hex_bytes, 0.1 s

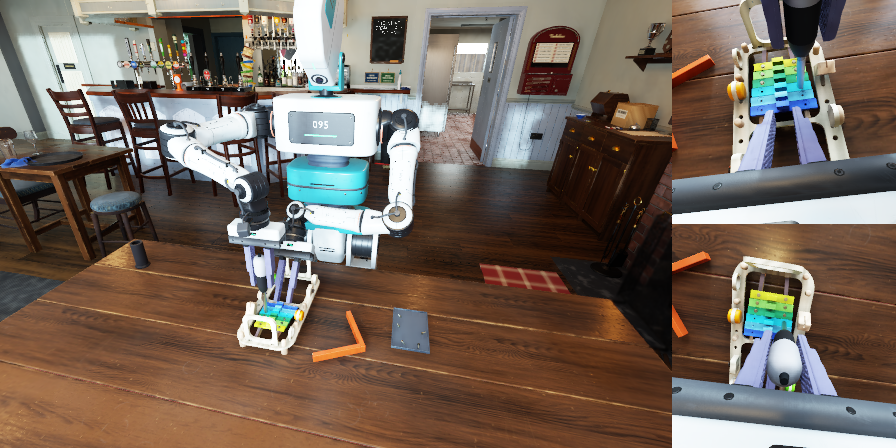R -188 506 680, 0 100 0, -98 0 20, 34. L -147 600 725, -14 76 -64, -98 0 21, 25. Base. Camera 644, 0 45 89, 100 -1 0

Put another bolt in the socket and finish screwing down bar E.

7FE7FB7F5800800800CF3800800800800800800CEC800800800
